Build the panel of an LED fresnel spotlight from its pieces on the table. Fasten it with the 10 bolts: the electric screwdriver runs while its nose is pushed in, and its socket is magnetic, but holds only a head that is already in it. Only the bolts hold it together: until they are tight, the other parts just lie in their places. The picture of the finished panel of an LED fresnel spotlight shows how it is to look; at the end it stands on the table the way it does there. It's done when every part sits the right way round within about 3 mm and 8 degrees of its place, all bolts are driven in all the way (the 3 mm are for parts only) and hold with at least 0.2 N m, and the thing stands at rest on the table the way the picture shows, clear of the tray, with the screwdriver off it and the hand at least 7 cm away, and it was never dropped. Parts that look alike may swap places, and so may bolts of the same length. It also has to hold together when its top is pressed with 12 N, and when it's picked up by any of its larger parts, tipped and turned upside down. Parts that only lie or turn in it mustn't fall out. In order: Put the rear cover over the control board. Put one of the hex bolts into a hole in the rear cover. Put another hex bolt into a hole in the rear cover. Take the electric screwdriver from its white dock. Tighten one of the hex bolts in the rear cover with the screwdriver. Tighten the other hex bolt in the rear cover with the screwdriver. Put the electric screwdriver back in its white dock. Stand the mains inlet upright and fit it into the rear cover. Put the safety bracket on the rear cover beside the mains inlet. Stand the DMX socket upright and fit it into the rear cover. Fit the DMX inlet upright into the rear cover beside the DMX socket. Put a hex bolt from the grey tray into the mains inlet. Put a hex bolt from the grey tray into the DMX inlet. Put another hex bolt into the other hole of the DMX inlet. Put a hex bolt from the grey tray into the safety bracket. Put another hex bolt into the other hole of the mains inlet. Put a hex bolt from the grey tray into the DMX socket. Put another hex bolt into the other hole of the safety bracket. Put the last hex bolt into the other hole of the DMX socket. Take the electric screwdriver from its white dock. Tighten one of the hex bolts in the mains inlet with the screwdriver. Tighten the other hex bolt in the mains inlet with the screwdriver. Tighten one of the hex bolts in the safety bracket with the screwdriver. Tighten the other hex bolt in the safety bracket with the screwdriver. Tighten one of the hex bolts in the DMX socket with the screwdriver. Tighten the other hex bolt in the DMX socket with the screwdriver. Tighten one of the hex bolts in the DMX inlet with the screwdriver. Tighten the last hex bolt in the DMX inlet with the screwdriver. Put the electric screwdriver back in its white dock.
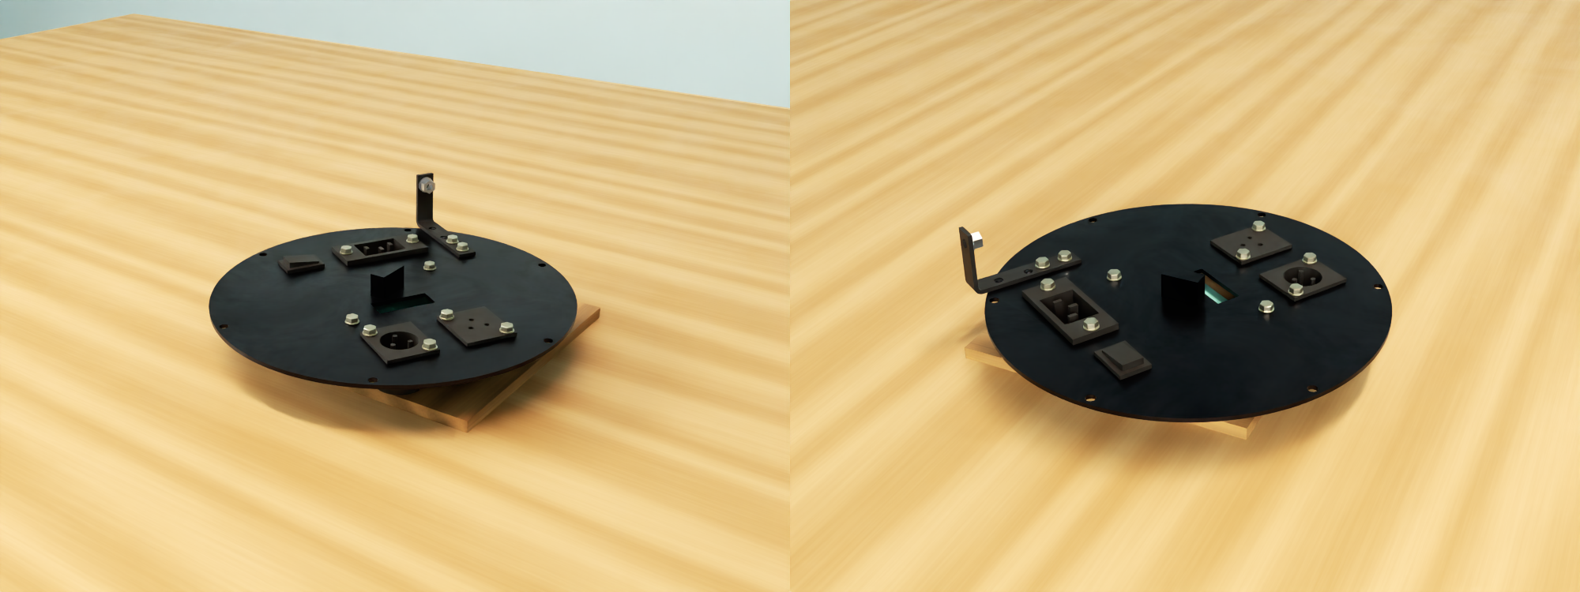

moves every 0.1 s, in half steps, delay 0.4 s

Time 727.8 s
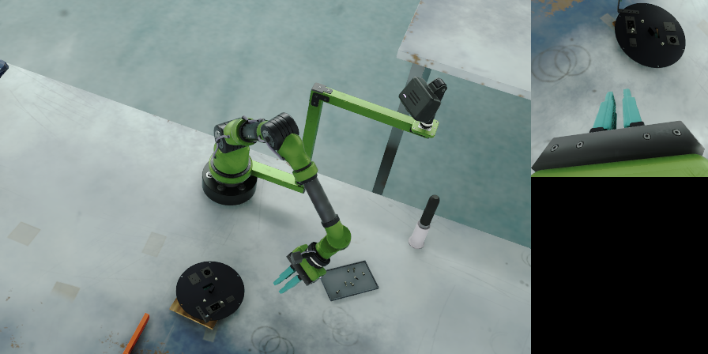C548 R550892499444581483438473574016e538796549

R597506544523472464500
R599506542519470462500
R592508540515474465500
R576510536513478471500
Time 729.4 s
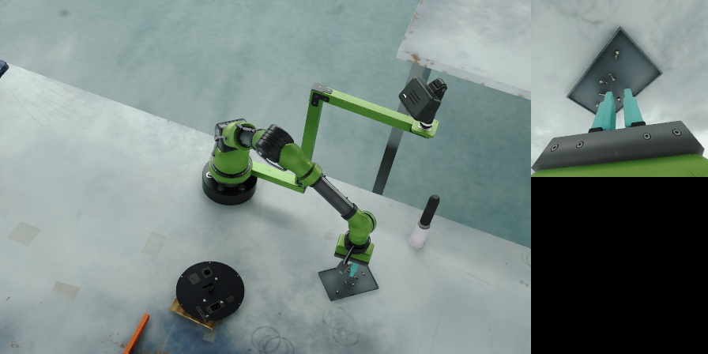C548 R596900519501600503405500531018e535800543

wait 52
R500500500500500500495
R502502501500498500500
R503504499500496500500
R503506499500496500496
R502506501501496498500
R502506501501496498500
R502506501500496500500
R503508499
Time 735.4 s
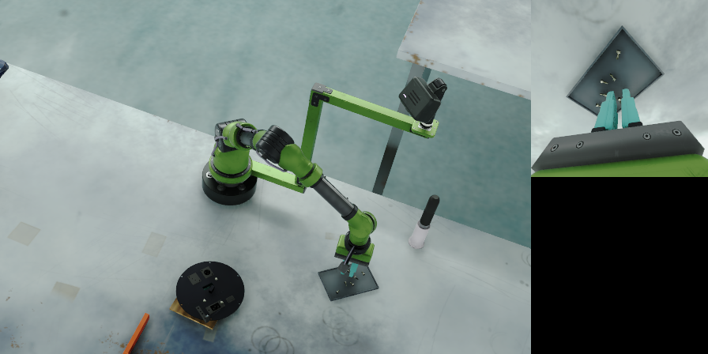C548 R596900519501600503404500529013e536801543

R500510500
R500510500
R500508500
R500506500
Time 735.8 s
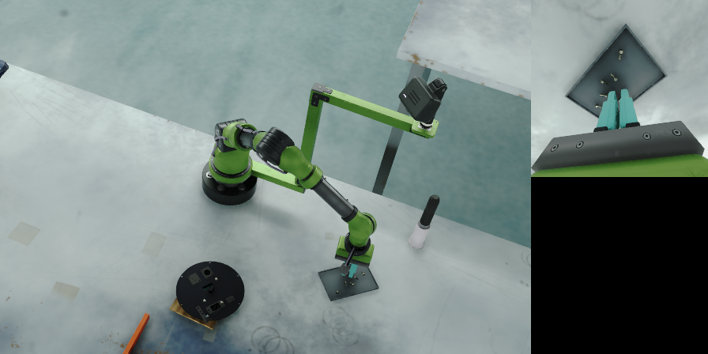C548 R597901519501600504404500526009e536802542

R500502500500500500497
hold
hold
R500502500500500500505
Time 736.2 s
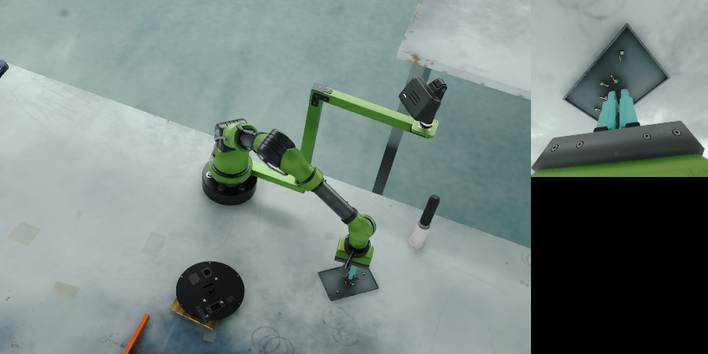C548 R597904519501600504404500526009e536803541

R500502500500500500505
hold
hold
hold
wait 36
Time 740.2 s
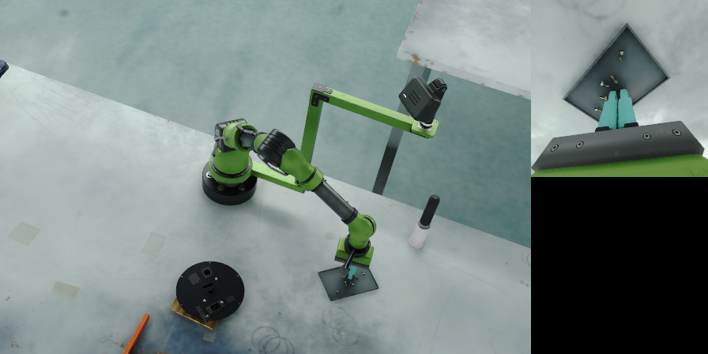C548 R597904519501600504404500526006e537803541

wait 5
R499498502
R499486502
R494472498500502500500
R469470492498510510500
R440476488494520521500
R413484482492530533500
R395488479489534539500
R386490480487536540500
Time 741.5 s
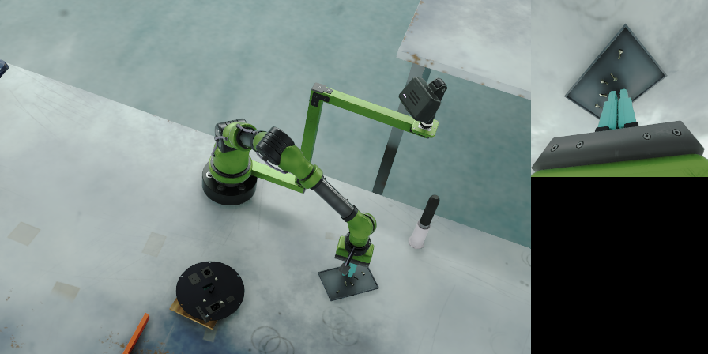C548 R597902519501600504404500526006e536801542

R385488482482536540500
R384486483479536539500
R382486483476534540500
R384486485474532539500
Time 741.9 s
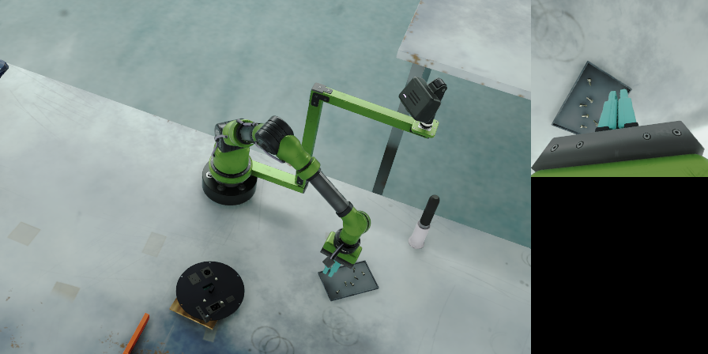C548 R579897516480598500413483545006e535796547

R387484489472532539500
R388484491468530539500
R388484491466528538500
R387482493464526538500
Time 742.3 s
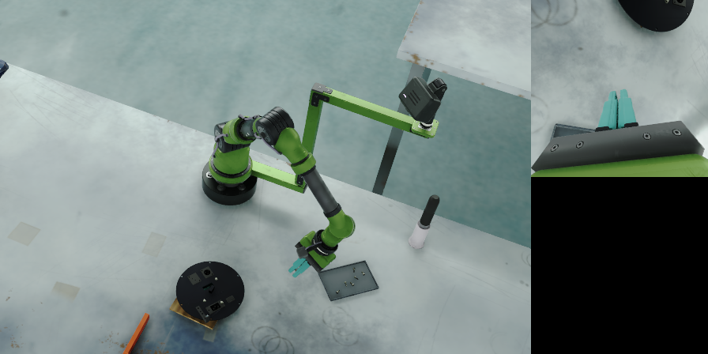C548 R554894512453588495435469570006e535793551

R388482496462524537500
R392484497460520536500
R400486498463518535500
R425496499470512527500
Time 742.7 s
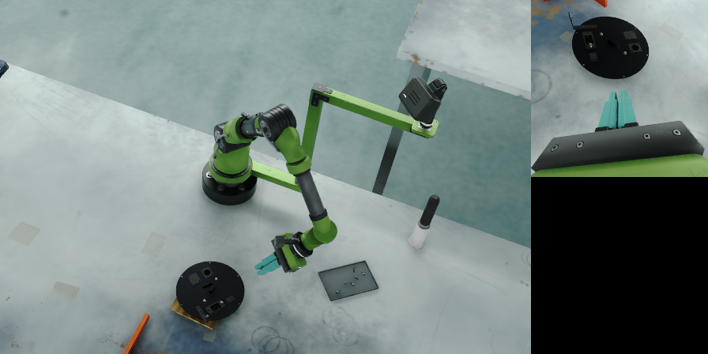C548 R533891510431572491458472586006e536792553

R452510501480508518500
R477520500
R492524499
R500518500500500500500
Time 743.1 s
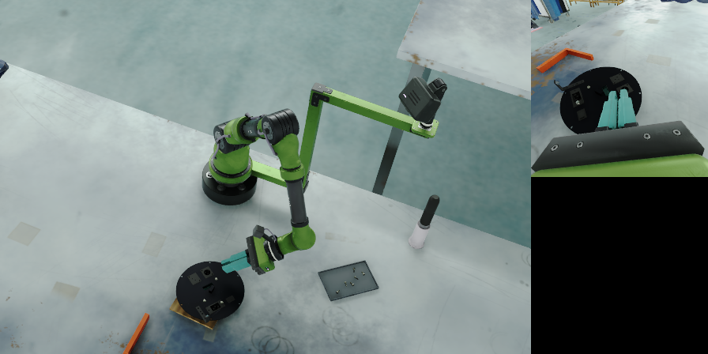C548 R507887509412545487482492598006e539794551

hold
hold
R500500500
hold
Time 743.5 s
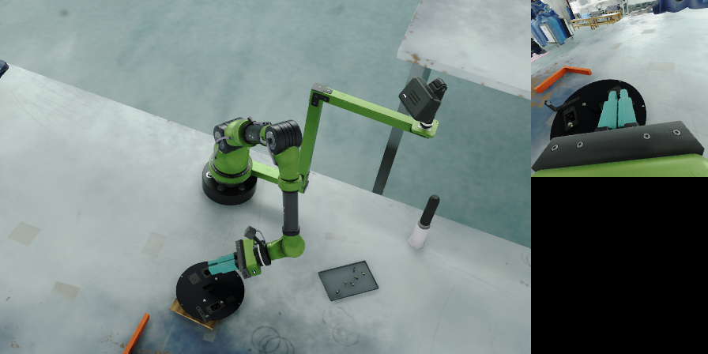C548 R500890509408536487486500599006e541799547

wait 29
R500500500497500501500
R500500500497500503500
R500500500497500503500
hold
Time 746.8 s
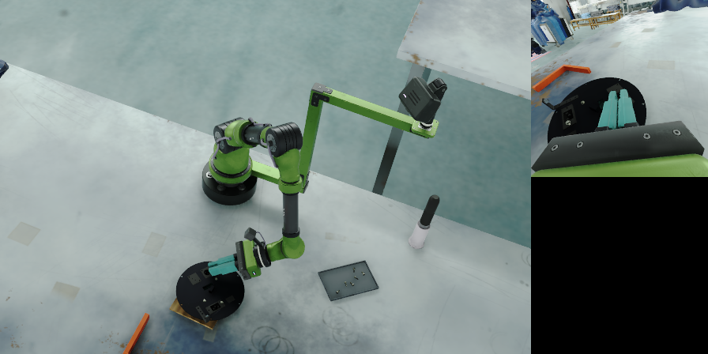C548 R500891509408536487486500599006e541800547

hold
hold
hold
hold
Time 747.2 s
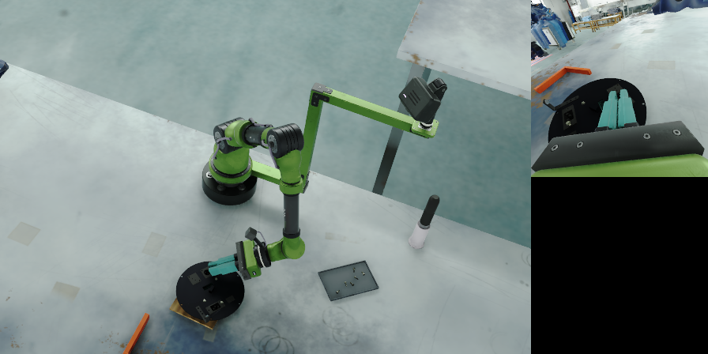C548 R500891509407534486486502599006e542800546

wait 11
R500502500
R500506500
R500506500
R500504500
R500504500
R500506500
hold
R500504500
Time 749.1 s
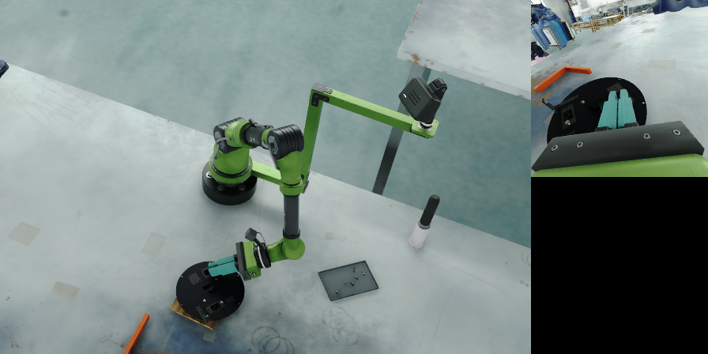C548 R500892509407534486486502599006e542801546

R500502500
hold
hold
hold
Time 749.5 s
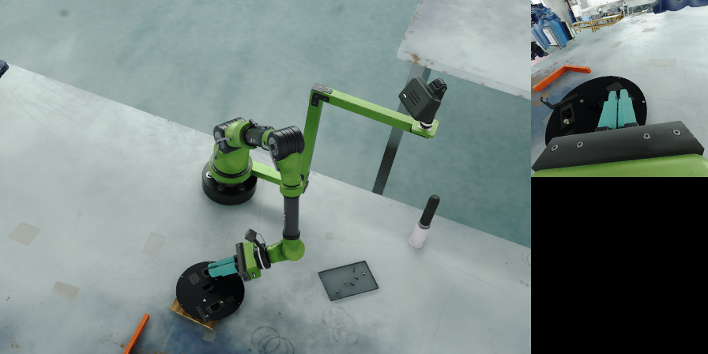C548 R500893509407534486486502599006e542802546

Re510502506
hold
hold
hold
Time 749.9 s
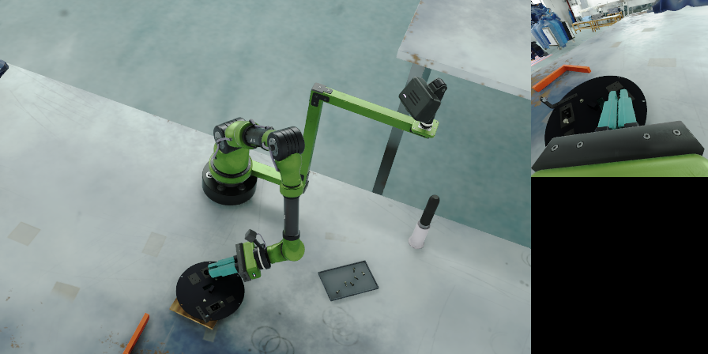C548 R500893509407534486486502599006e542802545

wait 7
R500500500500500500514
R500500500500500500506
hold
hold
hold
hold
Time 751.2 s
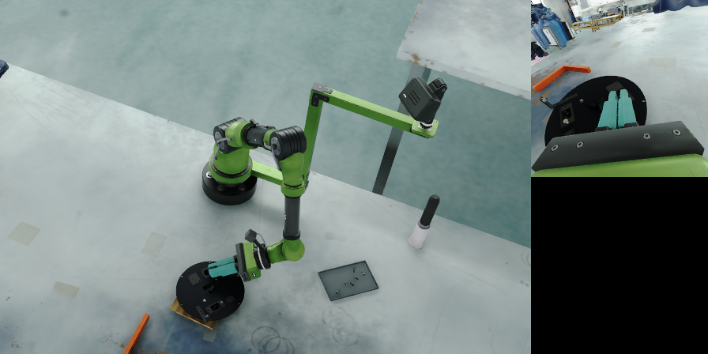C548 R500893509407534486486502599006e544802546

hold
hold
hold
hold
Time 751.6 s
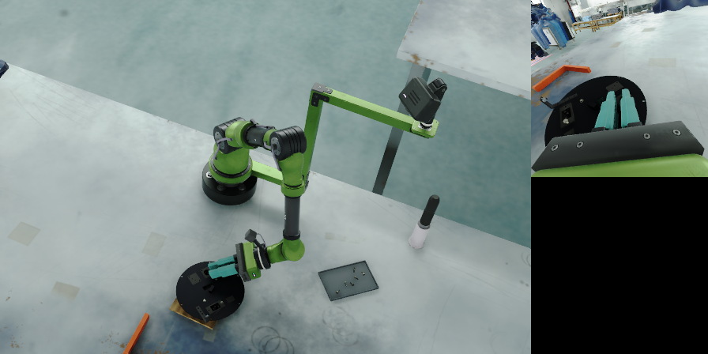C548 R500893509407534486486502599012e544802546

hold
hold
hold
hold
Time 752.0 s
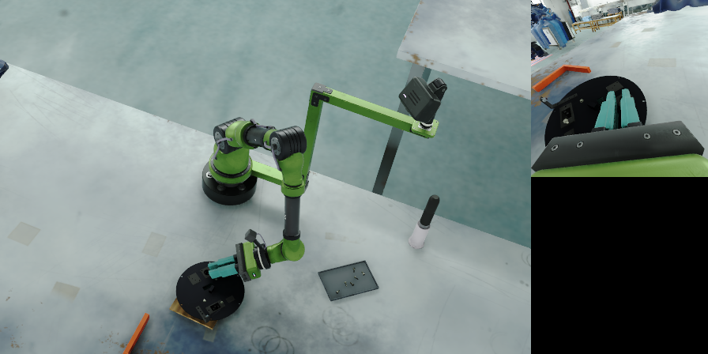C548 R500893509407534486486502599012e544802546

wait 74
R500490500
R500476500e479482505
R515468499508496497500
R536466497521492491504
R560470495534486485500
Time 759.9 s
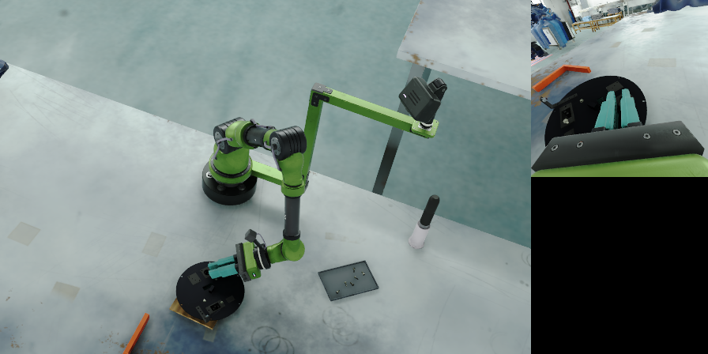C548 R500893509407534486486501599012e544802546

R579474496544482480500
R591478496548476476500
R596484496549474474500
R597492499548470476500
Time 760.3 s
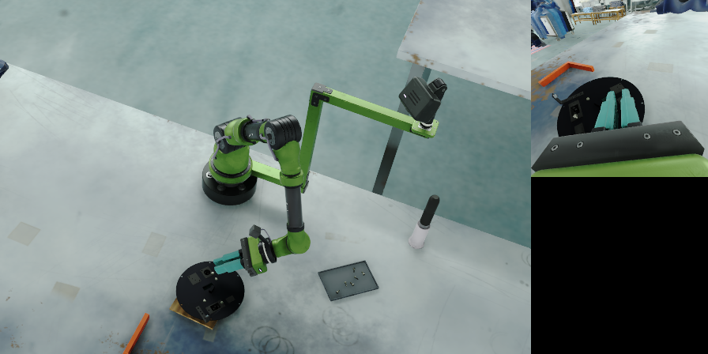C548 R505886508409540486481492598013e540797549

R598498501546468475500
R598500501542466473500
R600502502540464473500
R601504505539460472500
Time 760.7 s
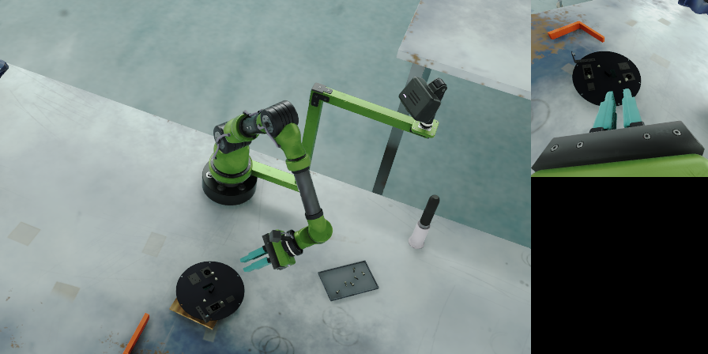C548 R522882508419558488464468587016e537791555

R603504505537458471500
R602504507534458472500
R603506510532456472504
R605510512529454470500
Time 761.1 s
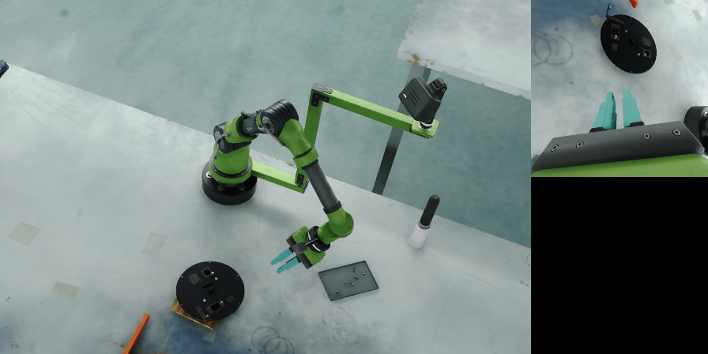C548 R547882508437577491433452557016e537790555

R606512513525454469500
R606516515522452470500
R603522516520452469504
R601532517516454470504
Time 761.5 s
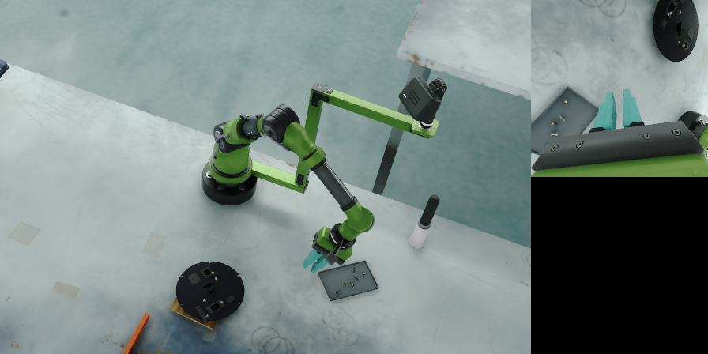C548 R569883510457590495411459520016e538793553

R596538518511454470504
R585542518508458473504
R568542513507466477500
R541538509506480485500
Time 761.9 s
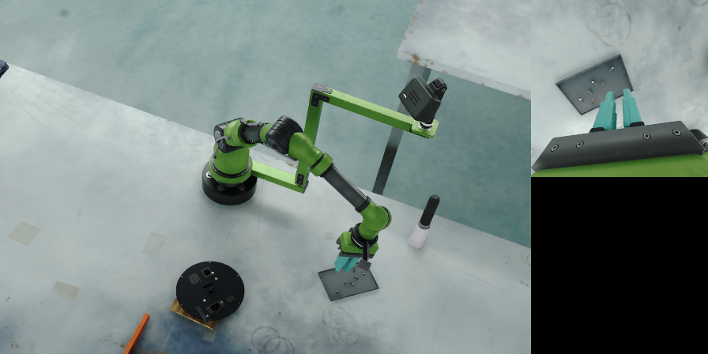C548 R592887513480598500404480482016e541798549

R516532504
R502522501
R498510499500500500503
hold
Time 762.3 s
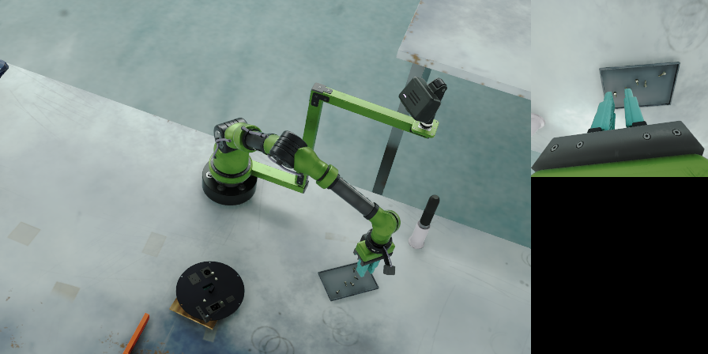C548 R608896517497600503411499455020e545806544

hold
R500500500500500500495
hold
hold
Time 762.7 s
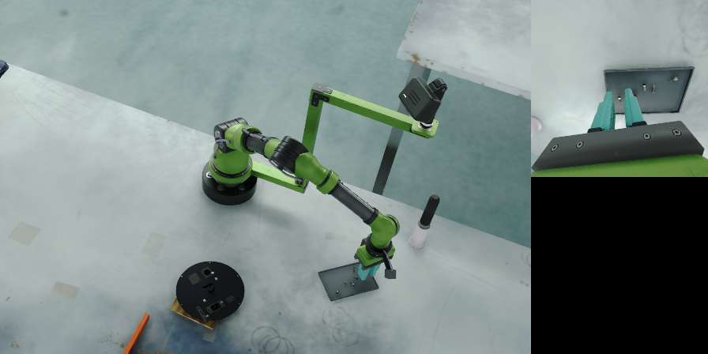C548 R609899517498600504412500453020e545808542

R500500500500500500504
hold
hold
hold
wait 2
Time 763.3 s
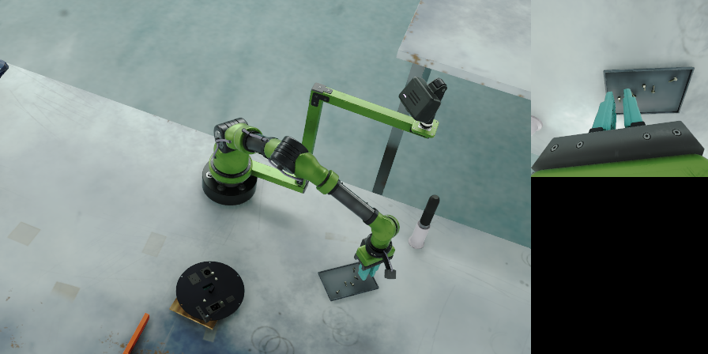C548 R609899517498600504412500453017e545808542

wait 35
R500500500500500500495
R500502500
R499504502498498499500
R501506503
R501506503500498500500
R501508503500498500500
R499508502500498500500
R500508500500498500500
R500508500
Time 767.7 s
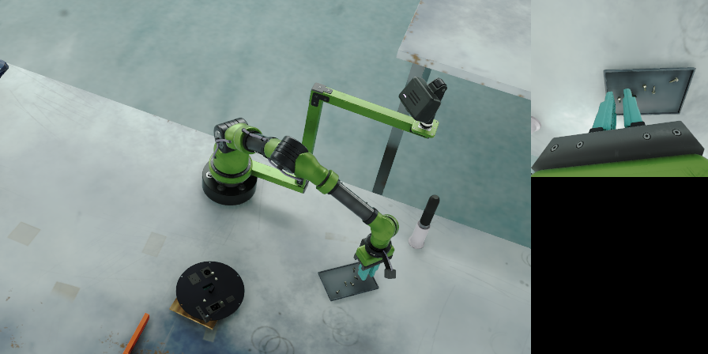C548 R609900517499600503412500453017e545808542

R500510500
R500512500
R500508500
R500504500500500500497
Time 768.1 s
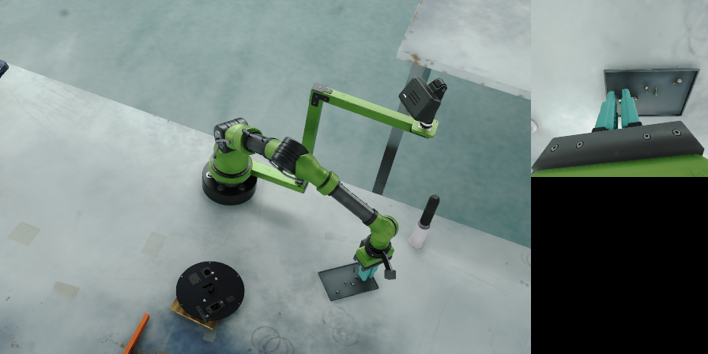C548 R609902518498600503413500451012e546809542

R500502500500498500505
hold
R500502500501500498497
hold
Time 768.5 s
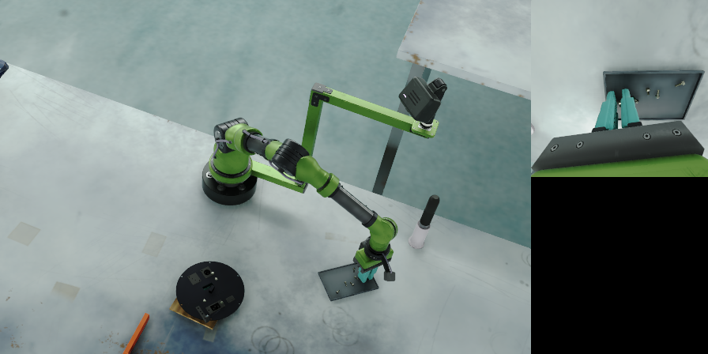C548 R609904518498600503413500451012e546810541

hold
hold
hold
R500502500499500502505
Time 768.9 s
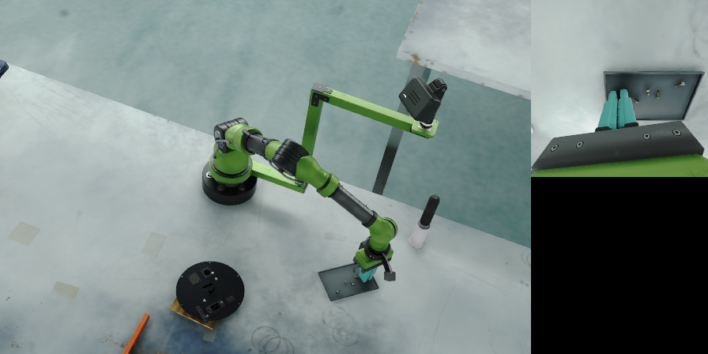C548 R609904518499600503413500450006e546810541

hold
R500502500500500500500
hold
hold
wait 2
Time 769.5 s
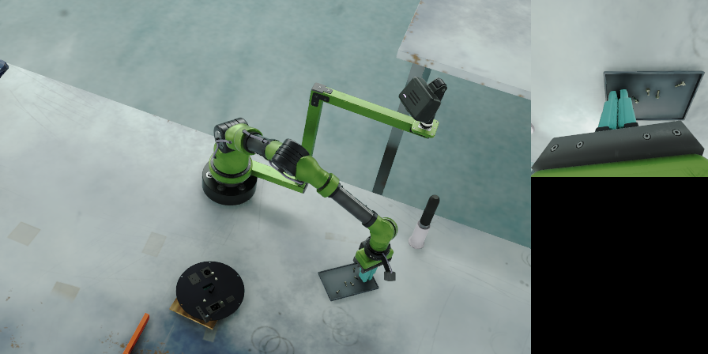C548 R610904518499600503413500451006e546810541

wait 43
R499494502
R499480502
R488472498499506504500
R465474491498518510500
R437482486497532518500
R411488481494542526500
R398490480493548529500
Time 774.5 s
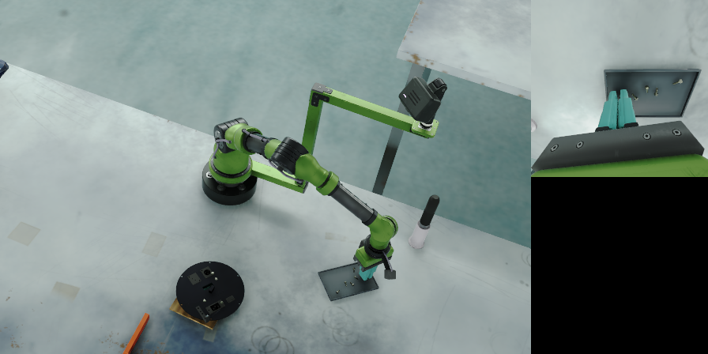C548 R609901518499600503413500451006e546809542

R394492481492552531500
R393492483488552532500
R392490484483550532500
R394490487481548533500
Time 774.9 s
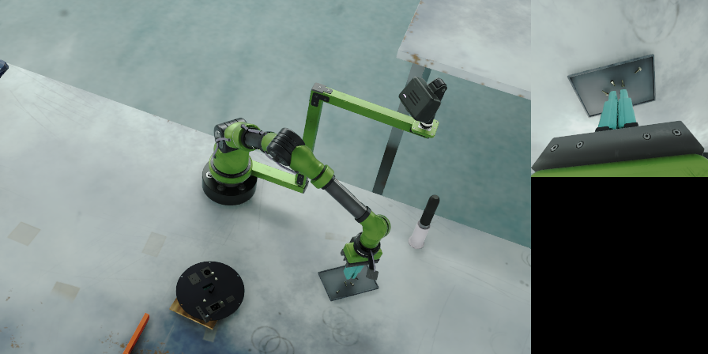C548 R597898515487599502405488470006e543804544

R395490488479548533500
R397490490477548532500
R398490493473546532500
R399490495471542532500
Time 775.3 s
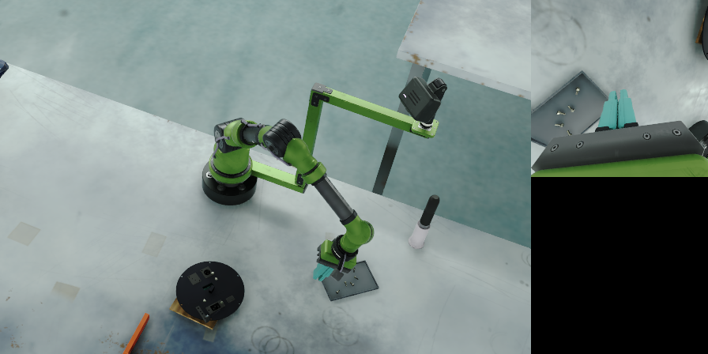C548 R571895511463593502408463514006e540799547

R398488497471542532500
R397488499468540533500
R399488500464536533500
R400488503460534532500
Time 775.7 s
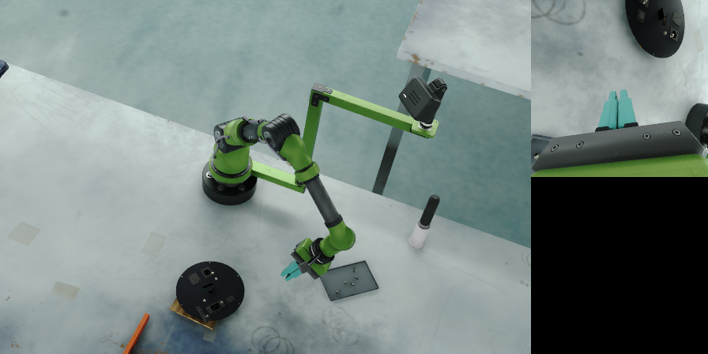C548 R549893509443582502430450551006e539796549

R400488503460534532500
R402488503458532531500
R405486507456528530500e495506492
R411486509456524530500
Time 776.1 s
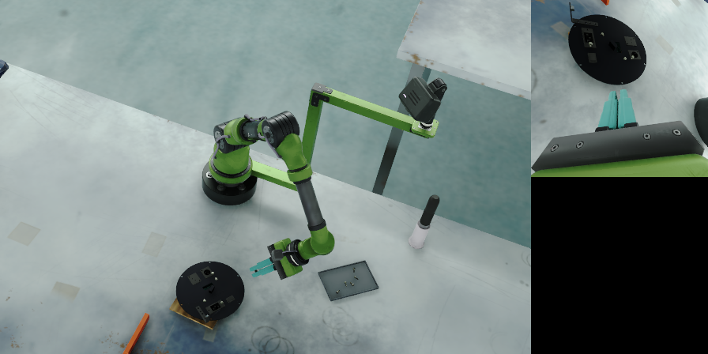C548 R530891509428569502457452577006e539795550

R415488510457524528500e493510484
R432496510464518522500
R455508506476512517500
R478518502488506508500
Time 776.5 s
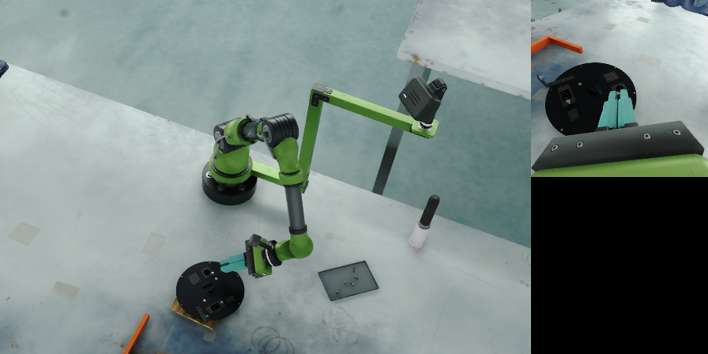C548 R506888510413550502489477597006e538795550

R491524501
R497520501
R500510500500500500500
hold
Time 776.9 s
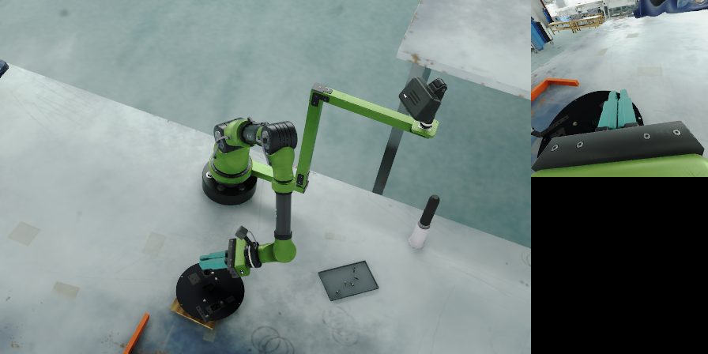C548 R493888512407536503502499600006e538798546

hold
hold
hold
hold
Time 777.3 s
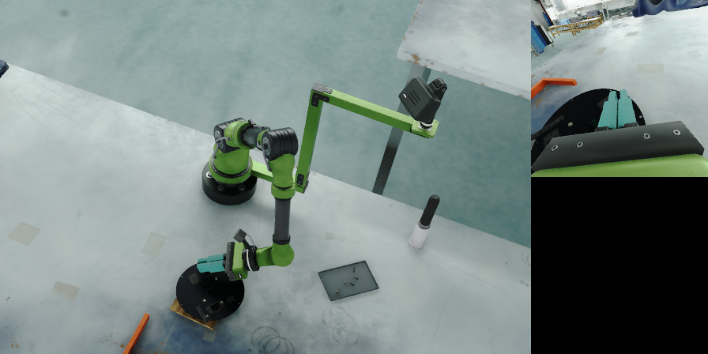C548 R492891512407536503503500600006e539801544

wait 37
R502500501499500502500
R503500499499500504500
hold
hold
hold
hold
hold
hold
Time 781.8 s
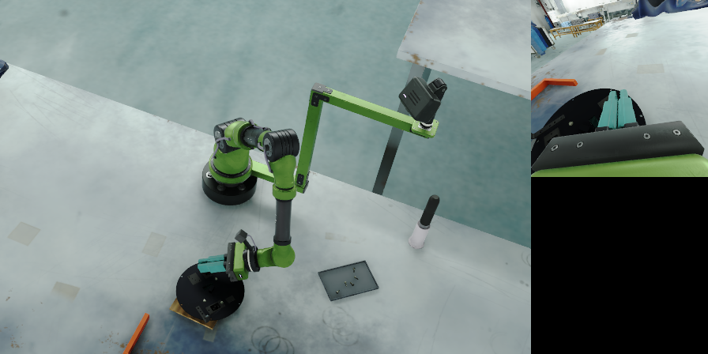C548 R493891512406534503503500600006e539802544

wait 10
R500504500
hold
R500506500
hold
R500504500
R500506500
R500508500
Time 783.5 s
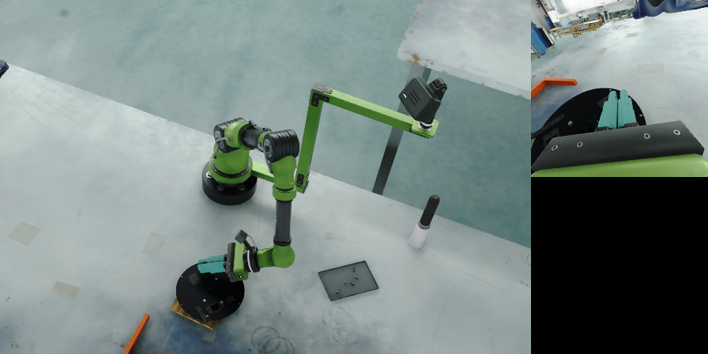C548 R493892512406534503503500600006e540802543

R500500500
hold
hold
hold
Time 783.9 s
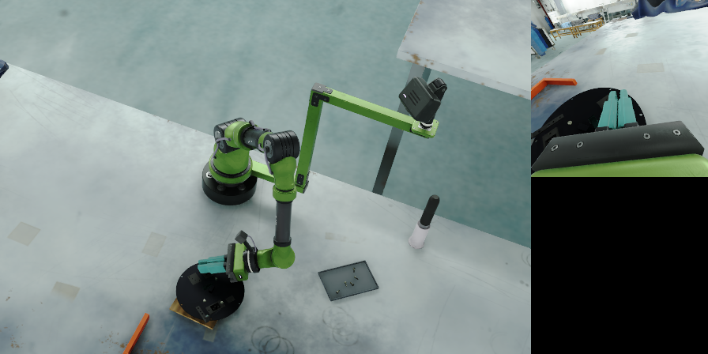C548 R493892512406534503503501600006e540803543

hold
hold
hold
hold
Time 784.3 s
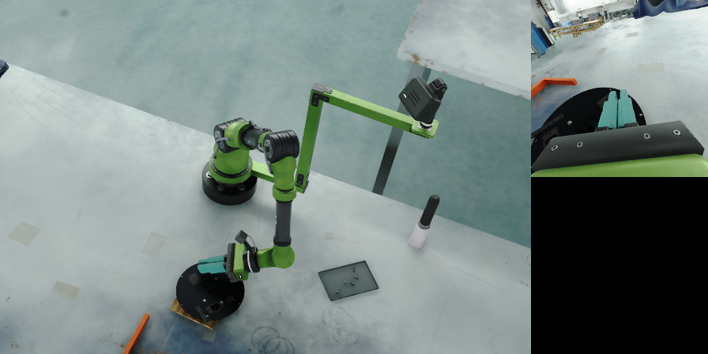C548 R493892512406534503503500600006e540803543

hold
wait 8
R501502498
hold
R503502499
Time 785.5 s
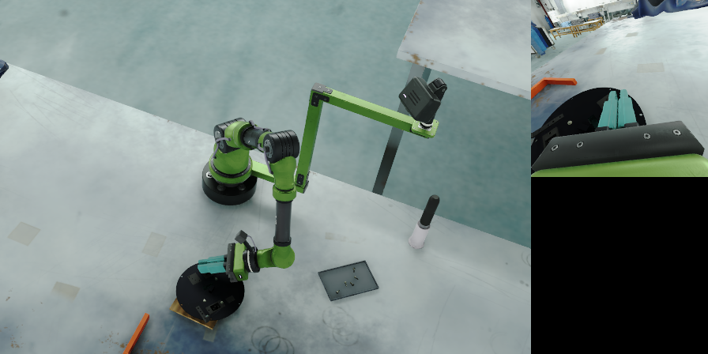C548 R493892512406534503503500600006e540803543

hold
R502502501
hold
R501502503
R499502502
